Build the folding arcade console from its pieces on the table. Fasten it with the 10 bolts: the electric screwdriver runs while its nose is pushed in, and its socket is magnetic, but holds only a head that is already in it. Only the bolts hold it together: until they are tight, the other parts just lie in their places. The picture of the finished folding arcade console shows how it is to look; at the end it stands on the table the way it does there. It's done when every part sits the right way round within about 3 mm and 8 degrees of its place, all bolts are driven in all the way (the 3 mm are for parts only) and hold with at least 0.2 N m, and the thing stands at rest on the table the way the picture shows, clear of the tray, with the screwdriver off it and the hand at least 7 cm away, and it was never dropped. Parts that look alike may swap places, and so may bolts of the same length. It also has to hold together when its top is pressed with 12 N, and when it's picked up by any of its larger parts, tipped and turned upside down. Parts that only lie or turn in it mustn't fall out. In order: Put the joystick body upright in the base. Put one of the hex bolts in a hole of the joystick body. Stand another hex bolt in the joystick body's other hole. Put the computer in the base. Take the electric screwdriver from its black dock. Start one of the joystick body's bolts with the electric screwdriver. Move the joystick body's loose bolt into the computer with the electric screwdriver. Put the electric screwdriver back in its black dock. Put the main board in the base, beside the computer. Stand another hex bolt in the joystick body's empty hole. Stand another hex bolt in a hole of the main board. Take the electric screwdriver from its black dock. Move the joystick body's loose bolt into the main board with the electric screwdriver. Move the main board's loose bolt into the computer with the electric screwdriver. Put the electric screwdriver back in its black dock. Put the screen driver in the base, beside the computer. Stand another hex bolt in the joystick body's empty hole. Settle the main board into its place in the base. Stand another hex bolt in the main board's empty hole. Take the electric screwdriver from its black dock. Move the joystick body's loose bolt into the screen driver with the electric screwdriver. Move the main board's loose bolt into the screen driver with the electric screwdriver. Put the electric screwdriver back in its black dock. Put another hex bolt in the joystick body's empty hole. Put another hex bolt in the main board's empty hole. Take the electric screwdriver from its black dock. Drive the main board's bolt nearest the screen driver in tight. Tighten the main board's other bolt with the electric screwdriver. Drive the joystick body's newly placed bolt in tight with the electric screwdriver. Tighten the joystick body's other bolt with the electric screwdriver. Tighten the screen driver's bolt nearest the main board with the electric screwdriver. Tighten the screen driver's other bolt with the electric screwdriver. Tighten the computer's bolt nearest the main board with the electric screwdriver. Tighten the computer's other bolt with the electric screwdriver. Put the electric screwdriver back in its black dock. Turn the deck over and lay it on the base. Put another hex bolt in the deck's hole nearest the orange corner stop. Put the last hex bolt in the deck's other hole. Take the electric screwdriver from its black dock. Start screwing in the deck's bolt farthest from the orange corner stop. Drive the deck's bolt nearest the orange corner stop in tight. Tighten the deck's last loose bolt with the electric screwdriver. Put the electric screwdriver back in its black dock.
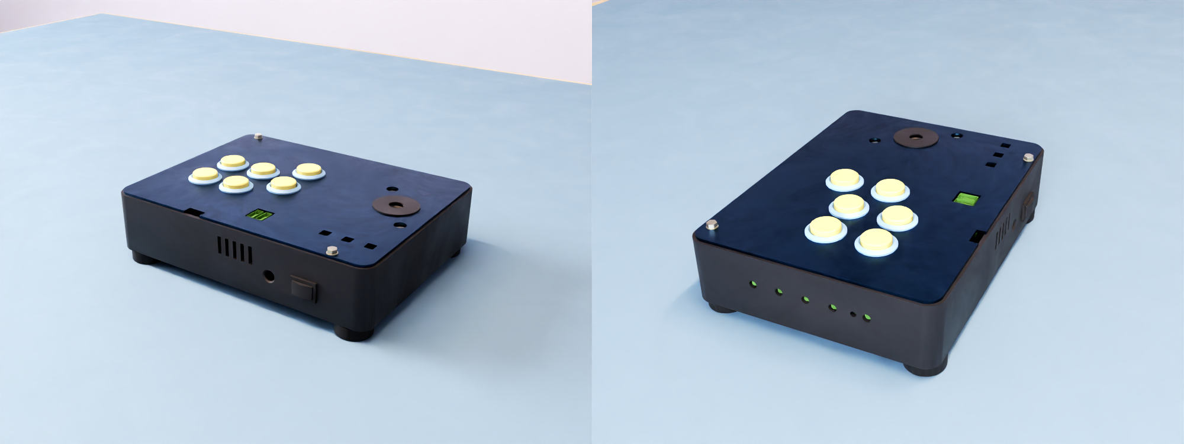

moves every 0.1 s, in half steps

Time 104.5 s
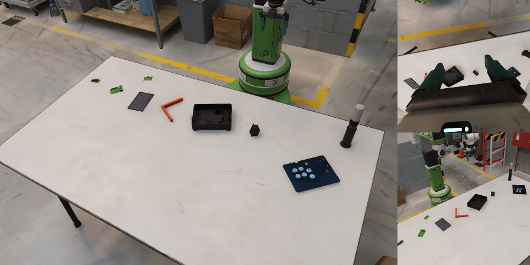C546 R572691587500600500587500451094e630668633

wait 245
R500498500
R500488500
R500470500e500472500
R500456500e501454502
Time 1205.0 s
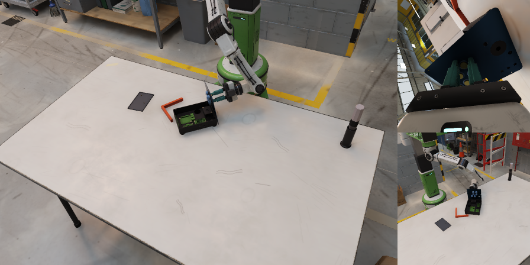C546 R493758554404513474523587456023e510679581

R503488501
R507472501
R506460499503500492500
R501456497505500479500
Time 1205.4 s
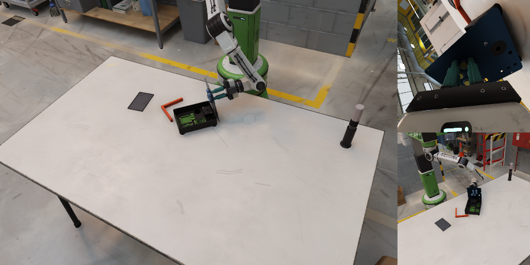C546 R494753554405515474526587457023e509673580

R487466493507500470500
R479486490511500463500
R472502489512500458500
R470508486511500456500
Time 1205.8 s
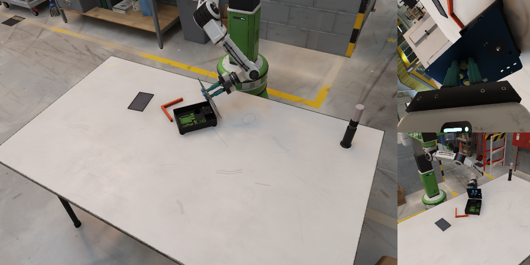C546 R491749552412542476548580464023e494659580

R465512484513502451500e375472528
R461514481514502444500
R456516480517500440500e360482555
R461518480517500440500
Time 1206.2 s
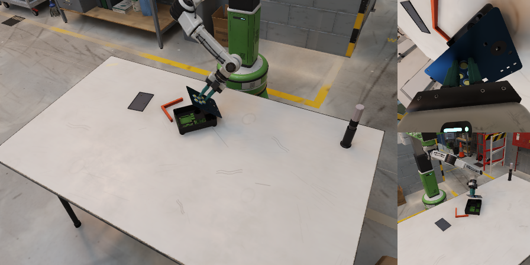C546 R483753548436575483576559471023e467653588

R460514482517500440500
R459512485514500439500
R461514486514500444500
R465512484513500451500
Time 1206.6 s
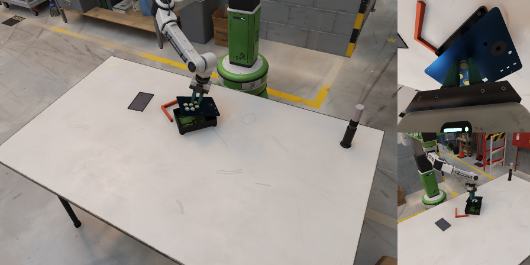C546 R474756545473596494594524476023e444657603

R472514485510500459500
R477516489507500465500
R486518494504500478500
R495518498504502489500
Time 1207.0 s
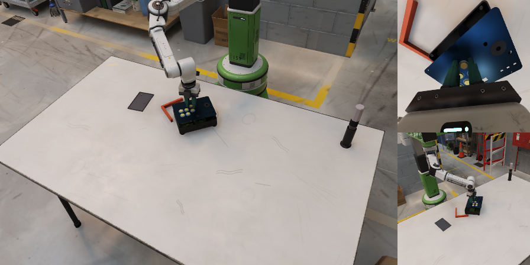C546 R469759542499600500597501477023e437667610

R500514500
R500506500499500498500
hold
hold
